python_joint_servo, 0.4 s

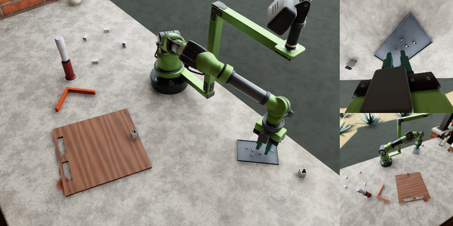R joints -64 61 53 76 -71 80 89, -28 523 32, 0 0 -100, 16 -99 0, 24. Camera 659 857 970, -41 -54 -74, -79 61 0
arm.servo_j([-1.110, 1.059, 0.923, 1.320, -1.246, 1.390, 1.551])
arm.gripper.move(0.024)

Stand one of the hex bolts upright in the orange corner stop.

arm.servo_j([-1.100, 1.068, 0.939, 1.326, -1.264, 1.390, 1.561])
arm.gripper.move(0.021)
